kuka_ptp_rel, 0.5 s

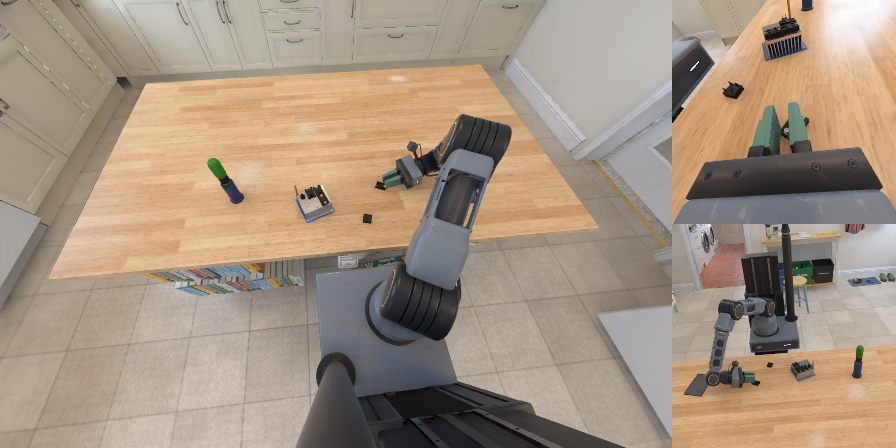R joints 29 59 85 48 99 27, 475 -72 40, -18 95 -27, 98 19 0, 14. Torso joints 405. Base. Camera 4 159 654, 47 -5 -88, -11 -99 0

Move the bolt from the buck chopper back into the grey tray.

PTP_REL {A1 0.01, A2 0.72, A3 -0.39, A4 -0.04, A5 -0.21, A6 -0.25}
